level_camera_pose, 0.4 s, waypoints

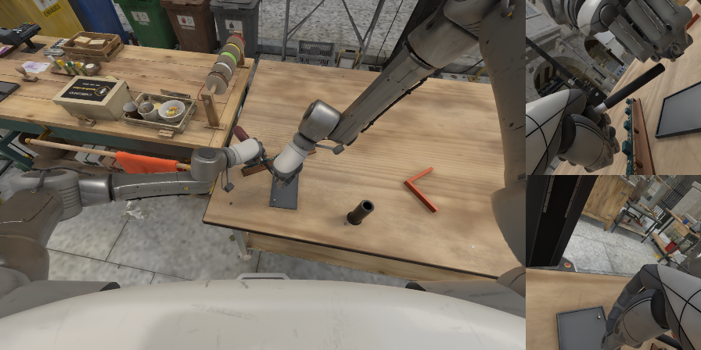R 74 595 335, 0 100 1, -78 1 -63, 0, tips 19 45 122, 20 56 123, 7 48 68, -11 47 60. L -9 620 454, 28 87 40, -79 45 -42, 0, tips 23 -66 114, 22 -45 68, 5 -43 70, -10 -40 64. Base. Head 0 58. Camera 678, 0 85 53, 100 0 0
R519649334500600501422501437000t500500500i500500500m500500500r500500500 L498655363528587540421545458000t500500500i500500500m500500500r500500500 B500500500 E500500

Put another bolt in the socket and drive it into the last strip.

R518648334500600500422500437000t500504498i500497499m500500503r500499502 L500655362528587541421545458000t501495497i501500497m501492495r500493494
